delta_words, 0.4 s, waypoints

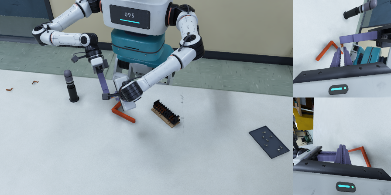R -169 824 838, 31 71 -64, -19 70 69, 1. L -127 836 855, -30 71 64, -31 -70 64, 12. Base. Camera 961, 0 70 71, 100 0 0

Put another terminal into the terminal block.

R close 1 L left 1 down 1 near 1 tipaway 0 close 12 B500500500
